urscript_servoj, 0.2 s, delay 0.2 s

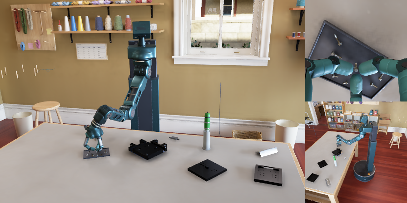R joints 23 45 72 -31 -91 -135, 571 -270 776, 0 0 -100, -24 97 0, 11, tips 0 -14 136, 12 7 135, -12 7 135. Torso joints 499. Base. Camera 2075 70 1548, -95 0 -30, 1 100 -3
servoj([0.4004, 0.7874, 1.2623, -0.5417, -1.5830, -2.3475])
rq_move(236)
set_thumb([0.000, -0.014, 0.136])
set_index([0.012, 0.007, 0.135])
set_middle([-0.012, 0.007, 0.135])
set_torso([0.499])
set_base([0.000, 0.000, 0.0000])

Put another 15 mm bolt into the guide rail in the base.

servoj([0.3987, 0.7827, 1.2589, -0.5425, -1.5766, -2.3420])
rq_move(235)
set_index([0.012, 0.007, 0.136])
set_middle([-0.012, 0.007, 0.136])
set_base([0.000, 0.000, 0.0003])
